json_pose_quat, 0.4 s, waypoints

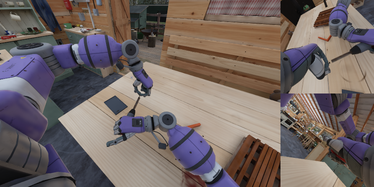R 247 238 104, -39 63 -67, -51 47 73, 0, tips 67 94 80, 21 33 67, 5 33 68, -11 32 65. L 451 252 160, -15 20 -97, -30 93 23, 0, tips 18 -41 106, 19 -53 108, 6 -44 67, -10 -42 59. Base. Head 36 43. Camera 169 48 503, 59 42 -69, 58 -81 0
{"right": {"position": [0.247, 0.238, 0.104], "rotation": [0.075, 0.331, -0.853, -0.397], "gripper": 0.000, "thumb": [0.067, 0.094, 0.080], "index": [0.021, 0.033, 0.067], "middle": [0.005, 0.033, 0.068], "ring": [-0.011, 0.032, 0.065]}, "left": {"position": [0.451, 0.252, 0.160], "rotation": [0.061, 0.159, -0.979, -0.110], "gripper": 0.000, "thumb": [0.018, -0.041, 0.106], "index": [0.019, -0.053, 0.108], "middle": [0.006, -0.044, 0.067], "ring": [-0.010, -0.042, 0.059]}, "base": [0.000, 0.000, 0.000], "head": [0.624, 0.757]}

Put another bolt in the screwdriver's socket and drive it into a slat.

{"right": {"position": [0.247, 0.238, 0.105], "rotation": [0.073, 0.332, -0.853, -0.395], "thumb": [0.064, 0.096, 0.079], "index": [0.021, 0.033, 0.064], "middle": [0.005, 0.036, 0.060], "ring": [-0.012, 0.036, 0.058]}, "left": {"position": [0.446, 0.249, 0.159], "thumb": [0.018, -0.042, 0.106], "index": [0.020, -0.049, 0.105]}, "head": [0.622, 0.757]}
